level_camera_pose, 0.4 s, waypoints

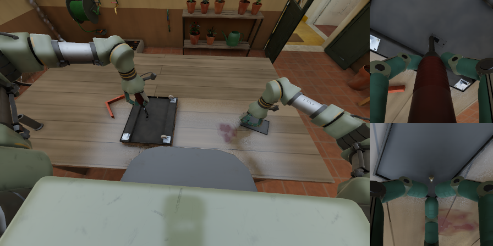R 345 580 370, -10 99 -1, -40 -6 -91, 12, tips 0 -14 133, 12 7 133, -12 7 132. L -214 456 410, 1 100 1, 83 0 -55, 25, tips 0 22 145, 15 -12 144, -18 -8 144. Base. Camera 1360, 0 85 53, 100 0 0
R586645343490599499460494409012t500500500i500500500m500500500 L447614353501600501583500445025t500500500i500500500m500500500 B500500500

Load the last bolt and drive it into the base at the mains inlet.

R586649342490599499459495409012m501499500 L447616352501600501583500445011t501479489i475519480m526511484
